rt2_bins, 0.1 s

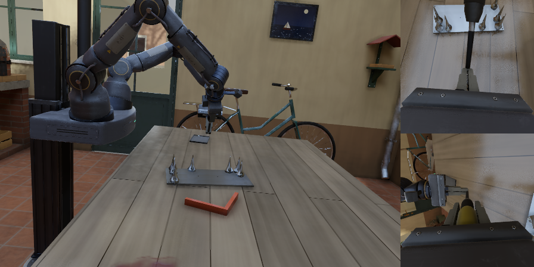R 518 -41 210, 0 70 -71, 16 -70 -69, 35. L 514 61 120, 0 -60 -80, -100 -1 1, 2. Base. Camera 482 -1251 415, 0 97 -23, 100 2 9

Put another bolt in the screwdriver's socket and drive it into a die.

0 128 127 128 128 128 128 254 128 128 128 128 128 128 254 128 128 128
